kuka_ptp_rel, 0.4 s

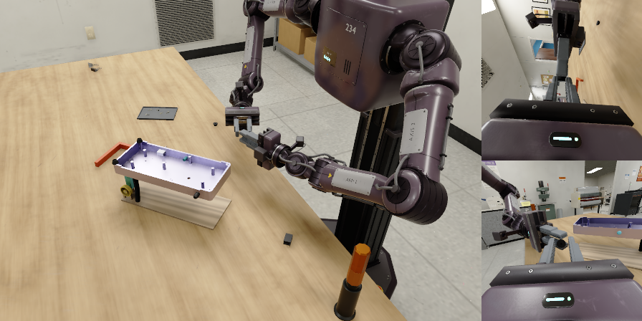R joints 35 79 -99 116 29 39 -133, 348 -130 151, 38 92 0, 92 -38 0, 26. L joints 42 41 -107 112 32 6 -50, 355 -108 149, 38 -92 0, 0 0 -100, 15. Torso joints 726. Base. Camera 758 764 782, -33 -73 -60, -91 41 0

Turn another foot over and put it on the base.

R: PTP_REL {A1 -0.65, A2 2.88, A3 0.00, A4 0.36, A5 0.24, A6 0.84, A7 1.42}
L: PTP_REL {A1 2.46, A2 3.13, A3 0.00, A4 2.23, A5 -2.39, A6 -1.27, A7 -0.40}
L: GRIP(0.0)
